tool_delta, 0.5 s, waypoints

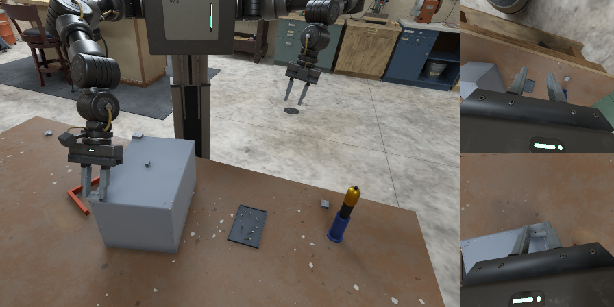R -306 474 470, -4 86 -50, -100 0 8, 30. L 249 391 893, -19 97 -14, 94 13 -31, 39. Base. Camera 678, 3 58 81, 100 -5 0

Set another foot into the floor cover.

R499499502500500499513 L499500500 B500500500
